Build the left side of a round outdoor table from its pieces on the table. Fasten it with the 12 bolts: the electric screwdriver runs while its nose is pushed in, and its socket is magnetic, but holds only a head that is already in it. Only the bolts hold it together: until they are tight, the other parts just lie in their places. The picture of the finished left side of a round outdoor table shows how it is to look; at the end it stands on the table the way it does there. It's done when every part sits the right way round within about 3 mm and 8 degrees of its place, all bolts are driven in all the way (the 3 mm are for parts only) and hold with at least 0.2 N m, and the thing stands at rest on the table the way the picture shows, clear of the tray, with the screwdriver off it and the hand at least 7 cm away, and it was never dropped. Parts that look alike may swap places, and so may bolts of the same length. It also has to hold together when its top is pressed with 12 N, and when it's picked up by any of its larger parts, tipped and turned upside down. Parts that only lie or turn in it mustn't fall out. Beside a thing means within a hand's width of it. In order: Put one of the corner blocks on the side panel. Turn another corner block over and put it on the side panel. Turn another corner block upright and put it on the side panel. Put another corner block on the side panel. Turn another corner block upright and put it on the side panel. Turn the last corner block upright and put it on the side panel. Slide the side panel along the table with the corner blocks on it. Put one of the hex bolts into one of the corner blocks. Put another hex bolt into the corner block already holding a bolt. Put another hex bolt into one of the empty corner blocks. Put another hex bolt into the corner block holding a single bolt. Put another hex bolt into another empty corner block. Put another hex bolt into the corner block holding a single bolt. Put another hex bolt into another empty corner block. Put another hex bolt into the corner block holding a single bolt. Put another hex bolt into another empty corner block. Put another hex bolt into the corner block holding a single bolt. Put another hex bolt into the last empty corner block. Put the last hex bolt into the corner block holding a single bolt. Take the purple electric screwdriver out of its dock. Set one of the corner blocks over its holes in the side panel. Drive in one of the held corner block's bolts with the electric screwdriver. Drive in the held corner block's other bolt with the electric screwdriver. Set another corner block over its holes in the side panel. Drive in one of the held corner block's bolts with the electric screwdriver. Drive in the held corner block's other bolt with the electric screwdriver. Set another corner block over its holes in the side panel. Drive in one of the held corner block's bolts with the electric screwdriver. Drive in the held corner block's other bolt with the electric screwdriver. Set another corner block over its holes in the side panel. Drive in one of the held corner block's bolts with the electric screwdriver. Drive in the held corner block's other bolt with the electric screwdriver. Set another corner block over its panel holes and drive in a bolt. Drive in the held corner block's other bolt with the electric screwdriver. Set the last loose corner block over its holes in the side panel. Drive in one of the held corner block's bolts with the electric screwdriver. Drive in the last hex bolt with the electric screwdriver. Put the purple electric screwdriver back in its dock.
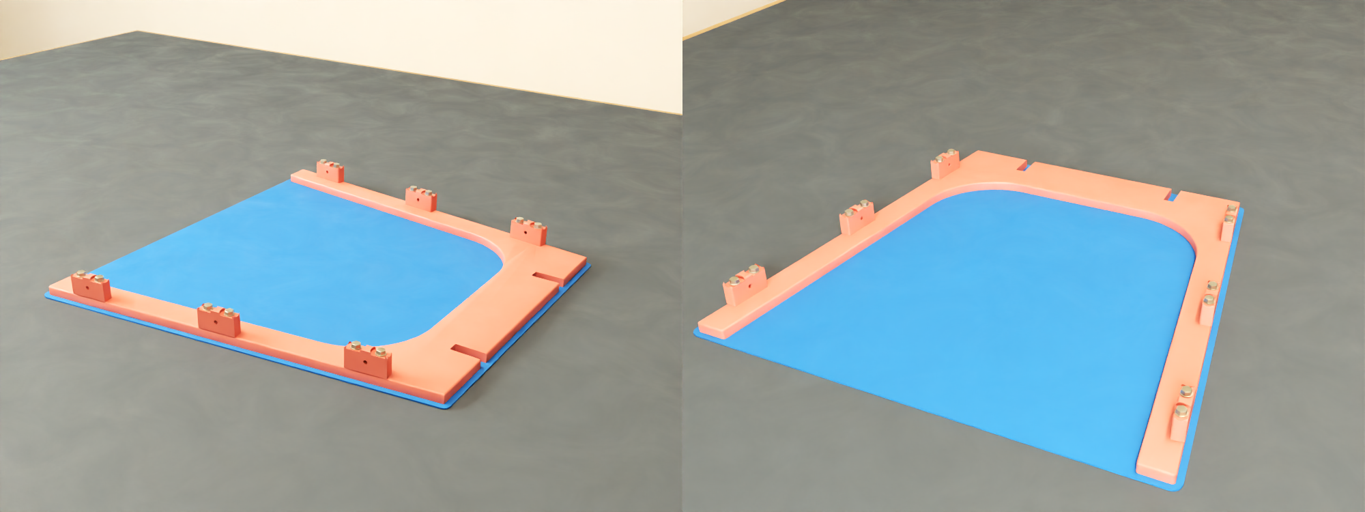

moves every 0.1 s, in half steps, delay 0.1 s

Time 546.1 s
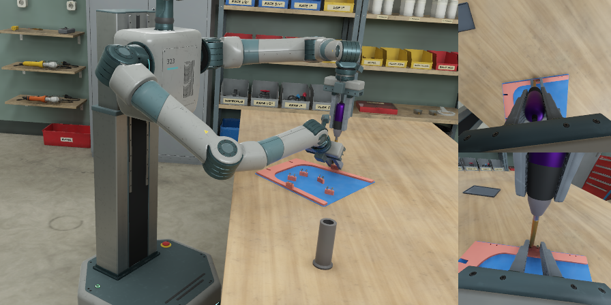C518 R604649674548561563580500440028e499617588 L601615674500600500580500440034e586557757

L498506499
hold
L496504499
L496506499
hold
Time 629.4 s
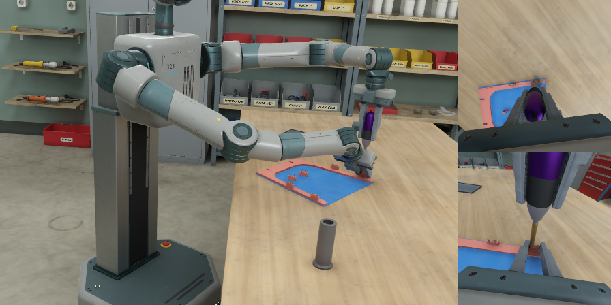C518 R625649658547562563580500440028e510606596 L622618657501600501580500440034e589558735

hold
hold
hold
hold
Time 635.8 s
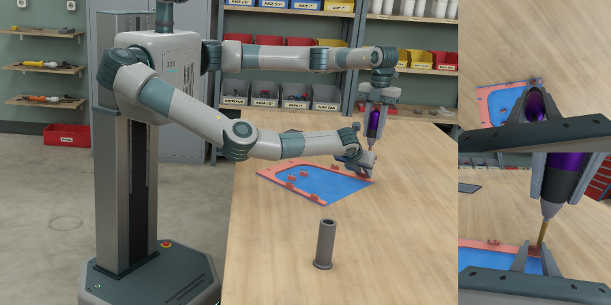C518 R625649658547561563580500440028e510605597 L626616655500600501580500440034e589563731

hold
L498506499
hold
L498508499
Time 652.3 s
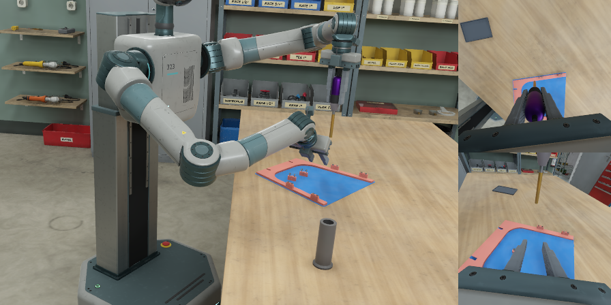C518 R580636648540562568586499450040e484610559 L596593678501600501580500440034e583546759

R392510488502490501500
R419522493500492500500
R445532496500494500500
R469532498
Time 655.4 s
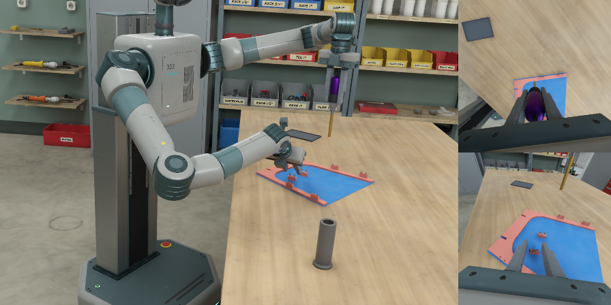C518 R561646646535562571590500456037e468618551 L595593679501600501580499440034e583546761

R498522499
R498518499
R498510499
hold
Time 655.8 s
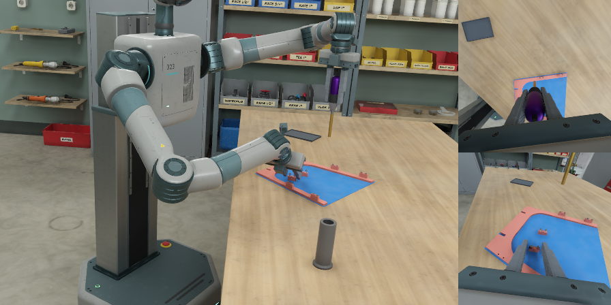C518 R561650646535561571590500456037e467620552 L595593679501600501580499440034e583546761

hold
R498500499500500500463
hold
hold
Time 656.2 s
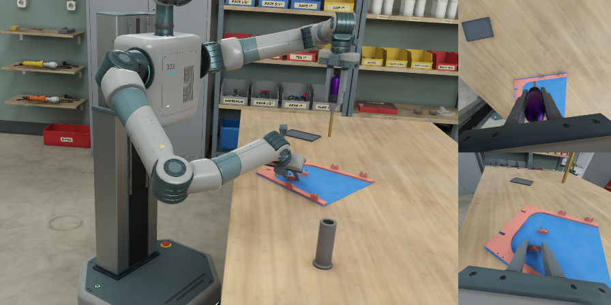C518 R561651646535561571590500456028e467620552 L595593679501600501580499440034e583546761

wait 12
R496498499
R498494499
R498486499
R498474501
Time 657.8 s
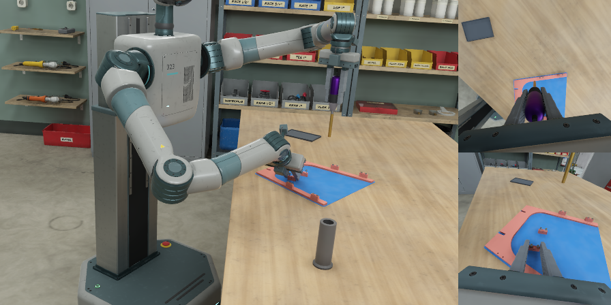C518 R561650646535561571590500456028e467620552 L595593679501600501580500440034e583546761

R498462506
R502456515
R511454530501502498500
R522460549500506500500
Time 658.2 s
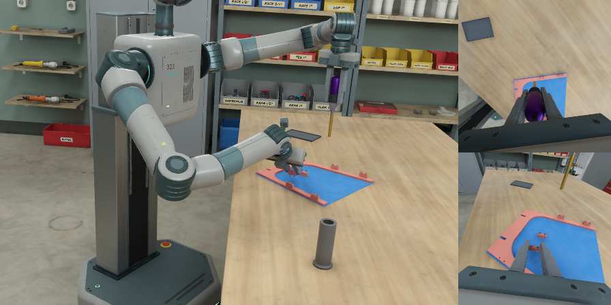C518 R561645647535561571590500456028e468618552 L595593679501600501580499440034e583546761

R533468571500510500500
R542482592498512499500
R548490606499514498500
R553494613501514498500
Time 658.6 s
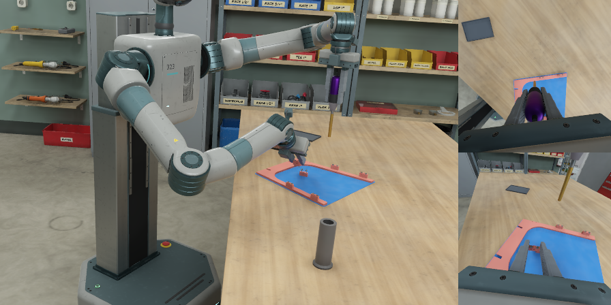C518 R567641659538562569587500451028e477616557 L595593679501600501580500440034e583546761

R553496613501514498500
R551498611500514500500
R547500604501514498500
R539502587501512498500
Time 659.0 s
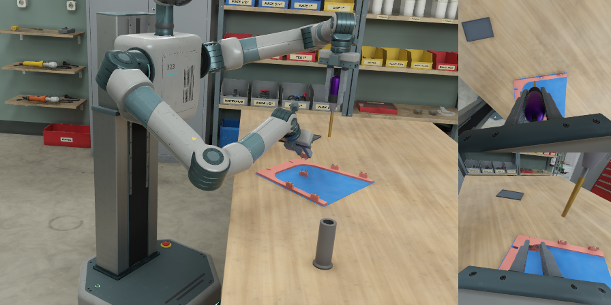C518 R576640678543562565583500444028e490618571 L595593679501600501580500440034e583546760

R529506568501510498500
R519506544
R510506525500504500500
R503502511
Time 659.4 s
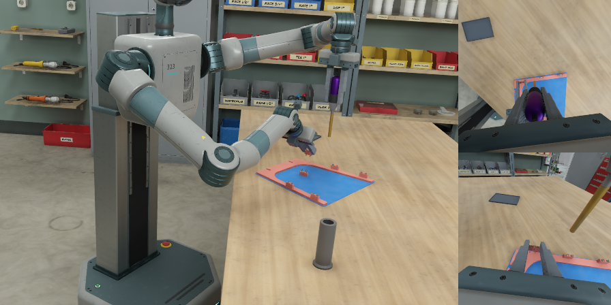C518 R581642689547562563580500440028e496620583 L595593679501600501580499440034e583546760

hold
R498498501
hold
hold
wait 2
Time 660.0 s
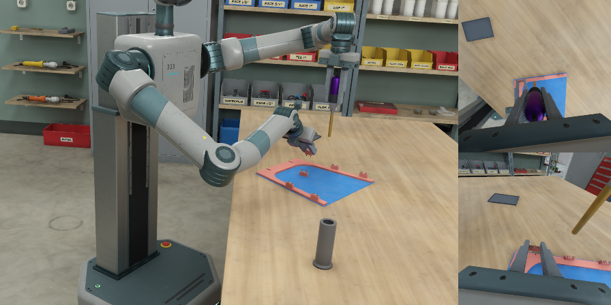C518 R582642690547562563580500440028e497620584 L595593679501600501580499440034e583546760

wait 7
R498502499 L488498505e497496503
R498508499 L478500513
R496514501 L460506527
R496518501 L444512539
R496522501 L438522546
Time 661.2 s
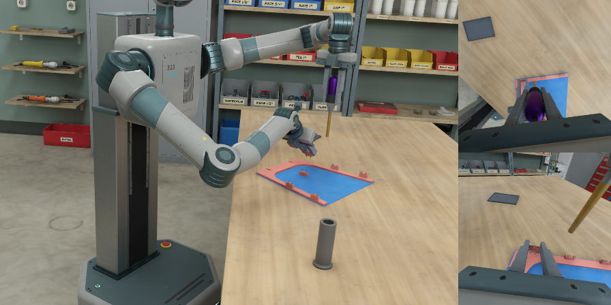C518 R582643690547562563580500440028e497621584 L592594681501600500580499440034e582546763

R496522499 L438528546
R496520499 L451538537501500502500
R499516498 L467544524
R498512499 L482550514e498522516
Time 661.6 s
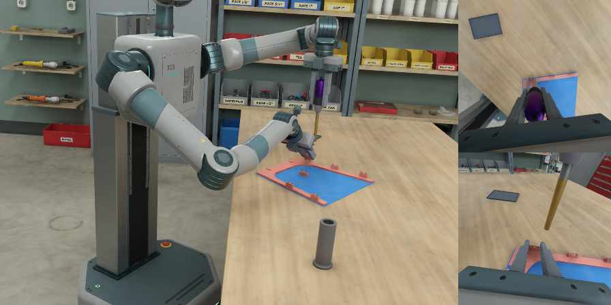C518 R582647690547562563580500440028e496624585 L583599688502600500580499441034e580549771

R498508499 L492552506
R498504499 L497546503
R498502499 L498534501
L498520501
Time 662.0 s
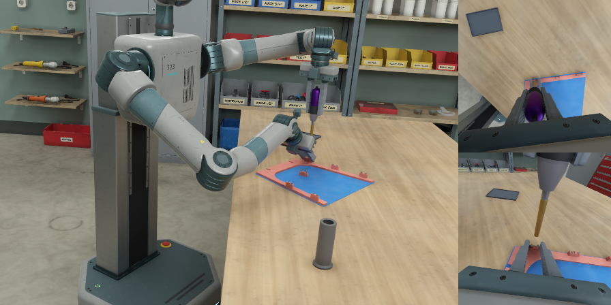C518 R582649690547562563580500440028e495624585 L581608690500600501580500440034e579552773

hold
hold
hold
hold
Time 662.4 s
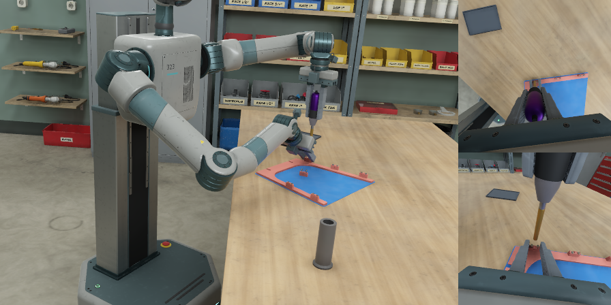C518 R582649690547561563580500440028e495624585 L581611690500600501580500440034e579554774

L498496499
hold
hold
hold
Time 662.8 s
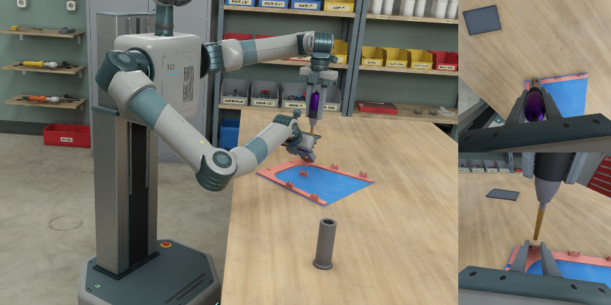C518 R582649690547561563580500440028e495625585 L581611690500600501580500440034e579554774

hold
hold
hold
hold
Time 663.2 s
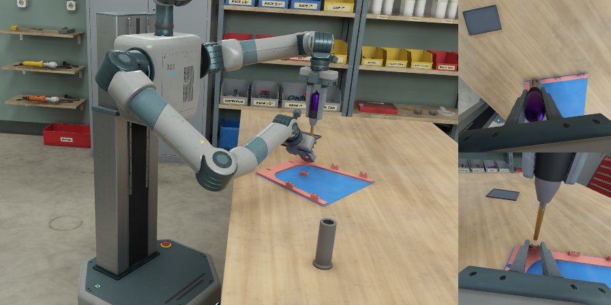C518 R582649690547561563580500440028e495624585 L581611690500600501580500440034e579554774

L496498499
L492500498
L488506497
L484510498
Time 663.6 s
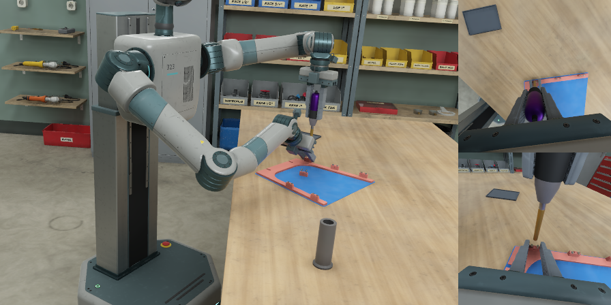C518 R582649690547561563580500440028e495624585 L581611690501600501580500440034e579554774

L484510498
L488508499
L492504500
hold
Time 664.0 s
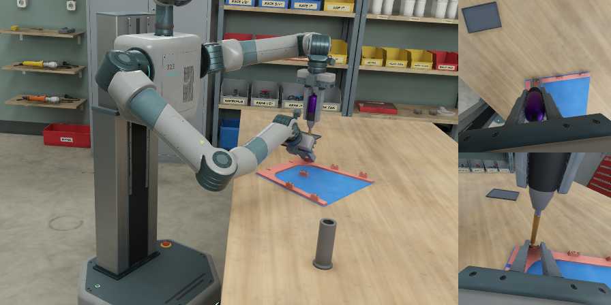C518 R582649690547561563580500440028e495625585 L579613690501600501580500440034e580555773

hold
hold
hold
hold
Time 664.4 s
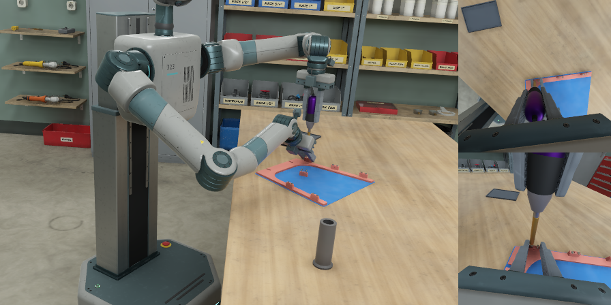C518 R582649690547561563580500440028e495624585 L579614690500600501580500440034e580555773

hold
L498498499
L498502499
L498504499
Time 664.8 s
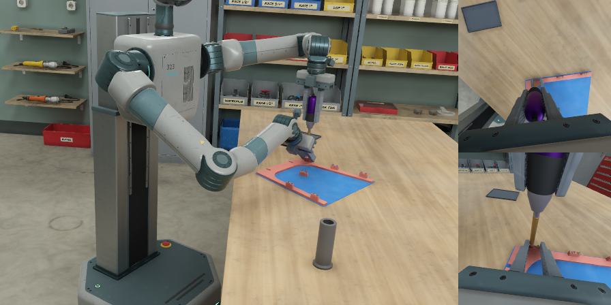C518 R582649690547561563580500440028e495624585 L579614690500600501580500440034e580555773

L498504499
L498504499
L498504499
L498504499
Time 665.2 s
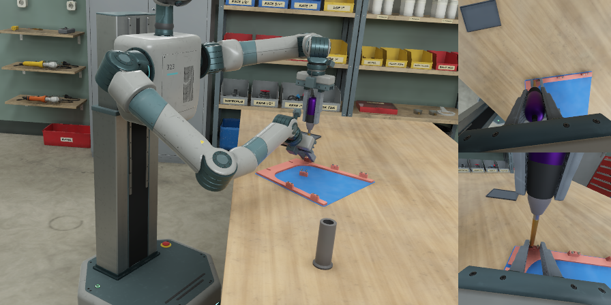C518 R582649690547561563580500440028e495624585 L579615690500600501580500440034e580556774

hold
L498504499
hold
L498506499
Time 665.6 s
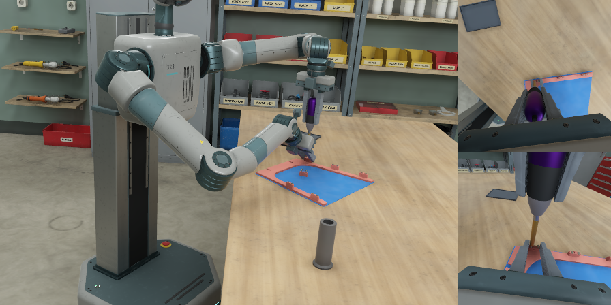C518 R582649690547561563580500440028e495625585 L579615690501600501580500440034e580556774

hold
hold
hold
L498504499
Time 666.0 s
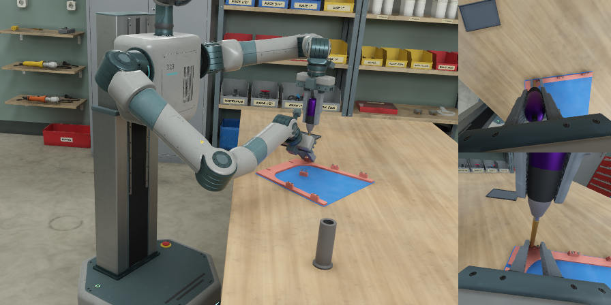C518 R582649690547561563580500440028e495625585 L579616690500600501580500440034e580556774

hold
L498504499
L498504499
L498506499
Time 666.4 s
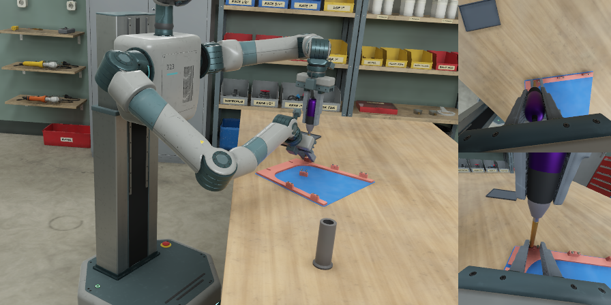C518 R582649690547561563580500440028e495625585 L579616690500600501580500440034e580556773

hold
hold
hold
hold
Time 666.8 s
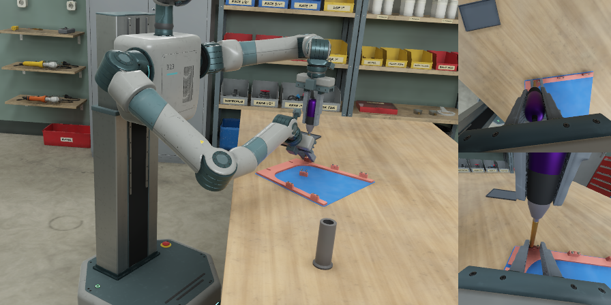C518 R582649690547561563580500440028e495625585 L579617690500600501580500440034e580557773

L498506499
hold
hold
hold
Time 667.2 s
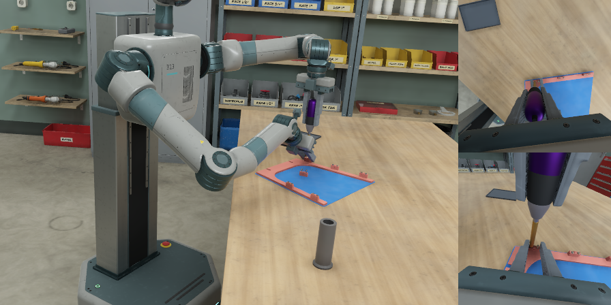C518 R582649690547561563580500440028e495625585 L579617690500600501580501440034e580557773

hold
hold
L498506499
hold
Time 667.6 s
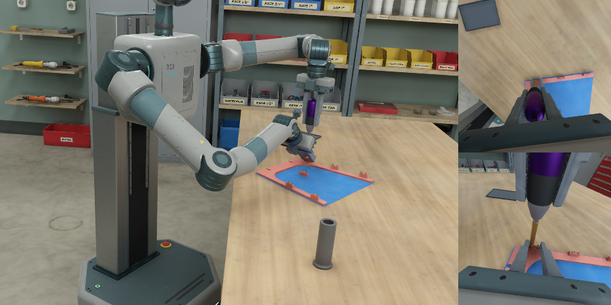C518 R582649690547561563580500440028e495625585 L579617690500600501580501441034e580557773

hold
hold
hold
hold
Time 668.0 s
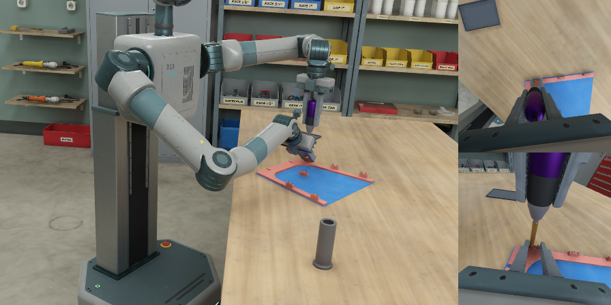C518 R582649690547561563580500440028e495625585 L579617690500600501580501440034e580557773

hold
L498506499
hold
hold
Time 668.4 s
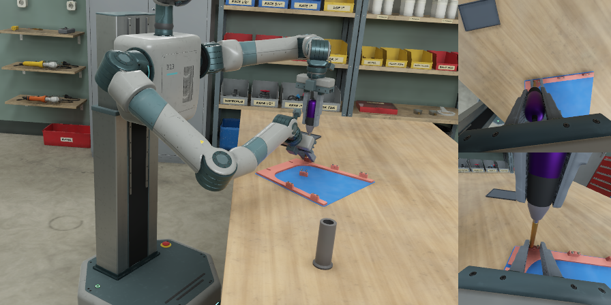C518 R582649690547561563580500440028e495625585 L579617690500600501580501440034e580557773

hold
hold
hold
hold
